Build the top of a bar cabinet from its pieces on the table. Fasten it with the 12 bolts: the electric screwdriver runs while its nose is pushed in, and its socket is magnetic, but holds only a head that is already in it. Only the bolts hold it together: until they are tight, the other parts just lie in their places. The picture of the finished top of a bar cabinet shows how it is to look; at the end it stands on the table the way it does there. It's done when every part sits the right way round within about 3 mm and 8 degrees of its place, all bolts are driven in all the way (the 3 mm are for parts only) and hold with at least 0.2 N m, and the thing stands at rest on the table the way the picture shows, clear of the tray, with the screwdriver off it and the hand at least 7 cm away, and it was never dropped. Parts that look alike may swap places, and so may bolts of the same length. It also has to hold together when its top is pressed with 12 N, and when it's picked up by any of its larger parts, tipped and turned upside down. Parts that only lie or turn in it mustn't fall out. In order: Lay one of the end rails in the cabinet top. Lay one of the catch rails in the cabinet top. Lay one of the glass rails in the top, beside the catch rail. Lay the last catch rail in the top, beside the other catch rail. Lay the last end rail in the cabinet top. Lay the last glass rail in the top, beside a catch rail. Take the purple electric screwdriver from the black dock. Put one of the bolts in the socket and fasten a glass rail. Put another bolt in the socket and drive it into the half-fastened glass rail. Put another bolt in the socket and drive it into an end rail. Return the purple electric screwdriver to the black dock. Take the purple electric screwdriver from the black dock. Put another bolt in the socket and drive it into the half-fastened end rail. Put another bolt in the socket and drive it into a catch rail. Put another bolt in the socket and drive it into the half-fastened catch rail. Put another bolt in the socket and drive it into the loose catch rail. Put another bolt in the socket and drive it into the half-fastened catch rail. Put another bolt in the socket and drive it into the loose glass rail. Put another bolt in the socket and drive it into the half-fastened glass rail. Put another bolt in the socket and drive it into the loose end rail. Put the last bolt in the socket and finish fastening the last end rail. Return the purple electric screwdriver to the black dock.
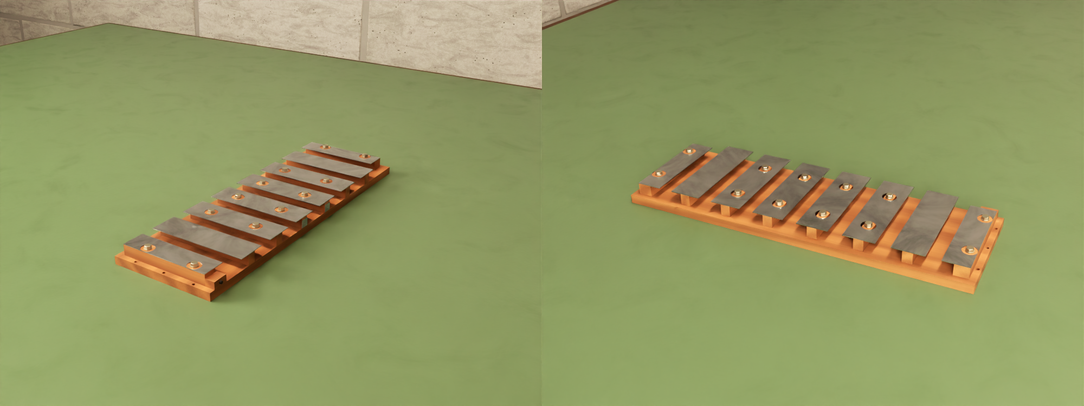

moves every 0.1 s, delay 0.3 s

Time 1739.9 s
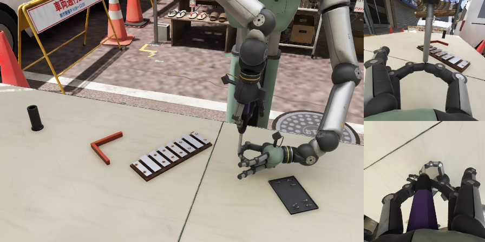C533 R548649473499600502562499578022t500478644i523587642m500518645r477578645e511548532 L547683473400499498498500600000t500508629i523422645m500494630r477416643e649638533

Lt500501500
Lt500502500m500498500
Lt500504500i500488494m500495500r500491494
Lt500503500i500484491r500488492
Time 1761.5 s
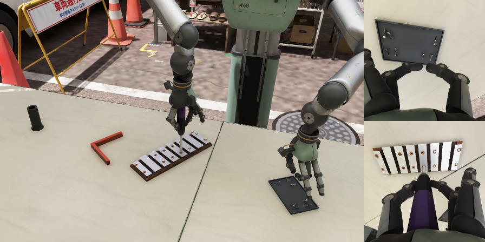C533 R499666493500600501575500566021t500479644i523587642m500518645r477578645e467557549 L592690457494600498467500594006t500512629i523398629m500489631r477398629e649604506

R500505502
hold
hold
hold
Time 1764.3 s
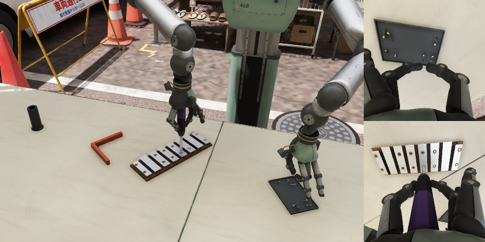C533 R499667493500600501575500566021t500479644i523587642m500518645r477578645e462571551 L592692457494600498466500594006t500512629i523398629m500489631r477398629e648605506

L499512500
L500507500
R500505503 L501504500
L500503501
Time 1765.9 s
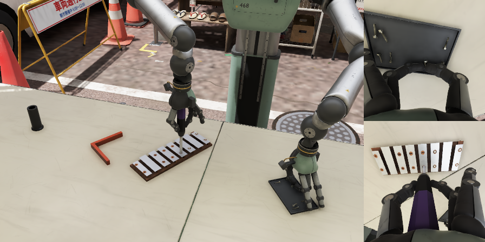C533 R499668493500600501575499566022t500479644i523587642m500518645r477578645e463571551 L594702455494600497465501594001t500510628i523397629m500492630r477398629e646608507

Lt500498501i500501501m500502501
Lt500496501m500504501
hold
Lt500499500m500502499
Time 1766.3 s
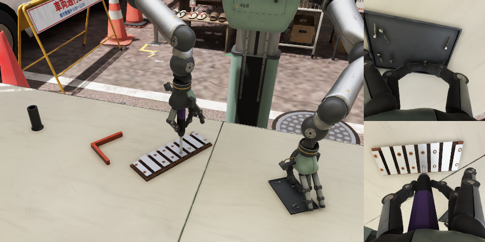C533 R499668493500600501575499566022t500479644i523587642m500518645r477578645e463571551 L594702455494600497465500594001t500510628i523396627m500491630r477397629e646608507

Lt500498498i500501501m500505497r500503502
L499501502i500503503r500505504
L500499502t500497498i500505504m500505497r500506505
L500497502501500500500t500496498i500507506m500506497r500506505
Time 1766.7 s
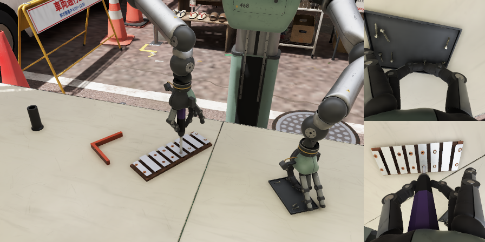C533 R499668493500600501575499566022t500479644i523587642m500518645r477578645e463571551 L594702455494600497465501594000t500508629i523399631m500494630r477398630e646608507

L500493502m500507496r500506505
L500489502t500496497i500506505r500507505
L501486501i500507505r500507504
L500486500i500506504r500507504
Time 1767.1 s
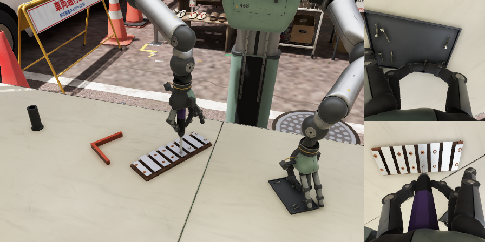C533 R499668493500600501575499566022t500479644i523587642m500518645r477578645e463571551 L594701455494600497465500594000t500508629i523401632m500494630r477405635e647608507

L500489501r500507504
Li500505503r500507504
L500498501i500505503r500507504
L499499501i500505503
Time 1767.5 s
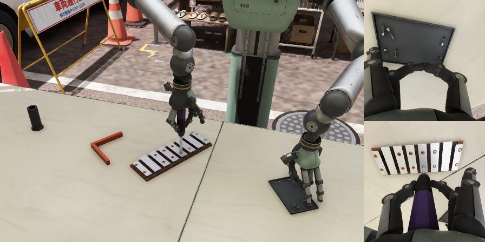C533 R499668493500600501575499566022t500479644i523587642m500518645r477578645e463571551 L594695455494600498465500594000t500508629i523410639m500494630r477414641e648606507

Lt500496498i500504502m500506497
Lt500497499i500501500m500505498r500499499
Li500499499r500495497
Lt500497498r500494497
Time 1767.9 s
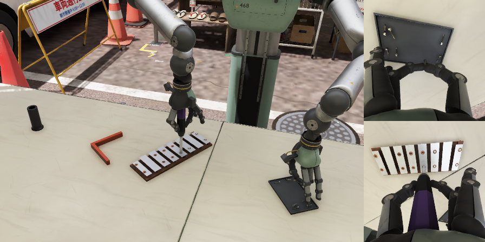C533 R499668493500600501575499566022t500479644i523587642m500518645r477578645e463571551 L594695455494600498465500594000t500508629i523416643m500494630r477420645e648606507

Li500497498r500494497
hold
hold
Li500499499r500499499
Lr500499499
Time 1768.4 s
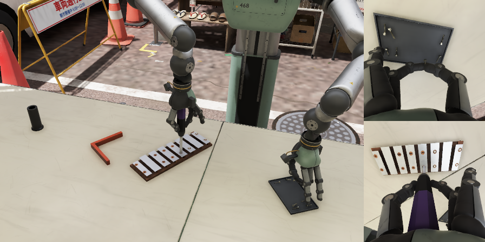C533 R499668493500600501575499566022t500479644i523587642m500518645r477578645e463571551 L594695455494600498465500594000t500508629i523413640m500494631r477413641e648606507

hold
Li500499500
hold
Rm500466482
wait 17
Li500501500
Li500501501r500501501
Li500501501
Li500501501
Li500501500r500501501
hold
Li500501500
Lr500499499
hold
Lr500499499
Lr500502501
hold
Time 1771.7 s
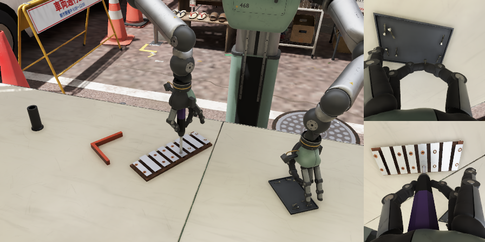C533 R499668493500600501575499566022t500479644i523587642m500518645r477578645e463571551 L594695455494600498465500594000t500508629i523415641m500494631r477413641e648606507

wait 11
R500504504499500500500 L500498501
R503501509493500503500 L498495503500500502500
R506499515488500505500e487494513 L495490505500501505500
R509501519485500507500 L487484508500503513500e520500505
R510504521483501507500e489502512 L478480511499505522500
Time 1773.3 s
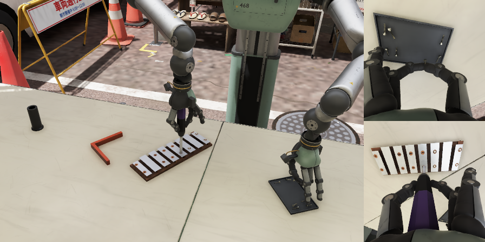C533 R499668494499600499575501566022t500479644i523587642m500518645r477578645e461571553 L594695455493600498465500594000t500508629i523415641m500494631r477415642e649606507

R510506522483500507500 L469484516498507531500e538518519
R508505519485500506500 L461485516497508538500m500505497
R505503512490500504500 L458491518495508542500i500503502m500505496r500503501
R502500507495500502500 L456498521494508544500i500505503r500504502
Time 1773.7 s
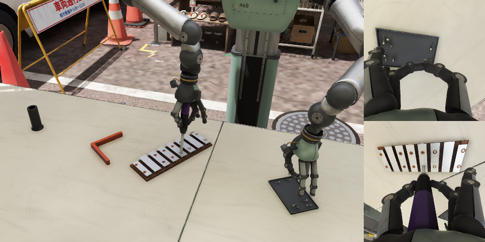C533 R502668501489596476574524563022t500478644i523587642m500518645r477578645e455569558 L585688459469595498471493595000t500508629i523415641m500494631r477415642e662610512

R501496503 L455498520493507545500i500505503r500505502
R501492500 L456498519492505544500i500504502r500504502
R504487496501501498500 L460498517492502540500i500503501
R509483492504503497500 L467499515492501533500r500502501
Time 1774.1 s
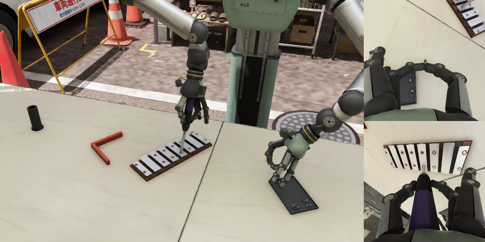C533 R504668505485592464572536559022t500478644i523587642m500518645r477578645e455570559 L565684467420560499490489599000t500508629i523418643m500494631r477418643e669623526

R515479485506505496500 L476502511494500524500
R522477479508506494500e523479478 L485504507497500515500i500501500
R527476474510507493500e530475474 L494503504499500507500e486505499
R531474471510507494500e537474473
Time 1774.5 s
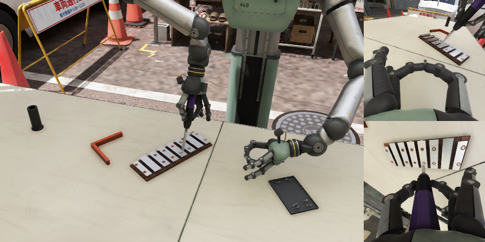C533 R506664503486593466574532559022t500478644i523587642m500518645r477578645e456568557 L550683472401514498498497600000t500508629i523422645m500494630r477421644e660634532

R531472472511508494500e541472475 L501500502
R531470473511508494500e546468477
R532476475509507495500e547477479
R534481476508506496500
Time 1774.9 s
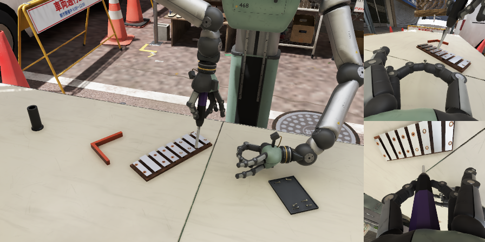C533 R517655492492598481582517554022t500478644i523587642m500518645r477578645e469558547 L546684474400500498498499600000t500508629i523423645m500494630r477422645e654637532

R535490479506504497500
R535497482503503498500
R529503487501502499500
R521505493
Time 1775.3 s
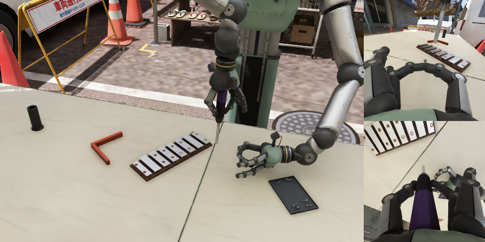C533 R534644479499600498589502545022t500478644i523587642m500518645r477578645e494549536 L546684474400500498498499600000t500508628i523423645m500494630r477422645e653637532

R512506497
R505504499
hold
Rm500466481
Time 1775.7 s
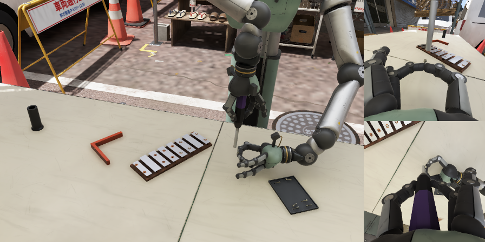C533 R546645474500600501590500543022t500478644i523587642m500518645r477578645e504552533 L546684474400500498498499600000t500507628i523423645m500495630r477422645e653637532

hold
hold
Lt500498499i500497499m500504497r500498499
Li500495498r500496498
